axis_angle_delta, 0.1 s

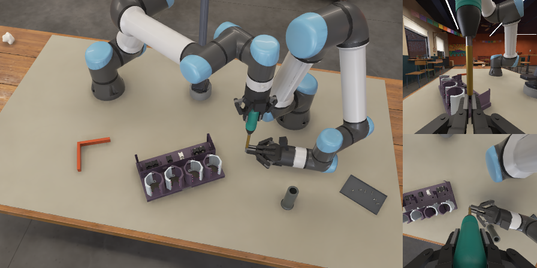R 361 243 1092, 0 0 -100, -29 96 0, 36. L 359 263 893, 0 -100 1, -100 0 -1, 4. Camera 1122 219 2011, -58 -11 -81, -19 98 0

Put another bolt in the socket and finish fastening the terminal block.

right position: 0.1 -0.1 0.1; rotation: 0.00 0.00 1.00 7.0; gripper: 2.6
left position: 0.0 0.0 0.0; rotation: -0.99 0.02 0.17 0.1; gripper: 0.7
